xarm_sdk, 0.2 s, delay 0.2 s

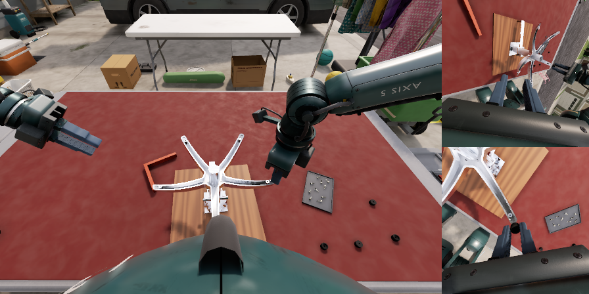R 375 -139 229, 0 0 -100, 82 -58 0, 18. L 409 297 297, 0 -71 -71, -1 -71 71, 30. Base. Head 0 47. Camera 109 0 616, 68 0 -73, 0 -100 0
right.set_servo_cartesian([375.1, -139.3, 229.4, 179.9, 0.0, 54.9])
right.set_gripper_position(138)
left.set_servo_cartesian([409.1, 296.9, 297.2, 135.0, -0.2, -0.4])
left.set_gripper_position(229)
base.move(0.0, 0.0, 0.0)
head.move(0.1, 47.1)

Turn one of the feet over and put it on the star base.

right.set_servo_cartesian([380.1, -124.7, 217.5, 180.0, 0.1, 55.1])
right.set_gripper_position(109)
left.set_servo_cartesian([409.1, 296.9, 297.1, 134.9, -0.2, -0.4])
base.move(0.0, 0.1, 0.0)
